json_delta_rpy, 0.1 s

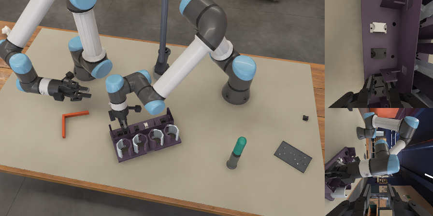R 401 -258 1021, 0 100 1, 1 -1 100, 36. L 417 -101 807, 18 10 -98, 84 51 20, 26. Camera 1122 219 2011, -58 -11 -81, -19 98 0

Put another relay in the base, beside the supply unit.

{"left": {"position": {"x": -0.3, "y": -0.2, "z": 3.7}}}
